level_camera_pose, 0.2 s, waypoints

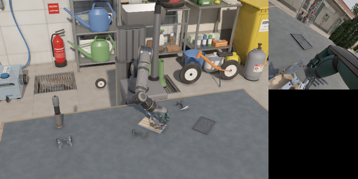R 189 995 1321, 24 96 16, 96 -21 -21, 0, tips 12 32 104, 18 43 106, 3 44 105. Base. Camera 1843, 1 52 86, 100 -1 0
R547749580524596516596479479000t500500500i500500500m500500500 B500500500

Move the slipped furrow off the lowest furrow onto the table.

R544746578524596516596479480000t501509497i499494498m500497499
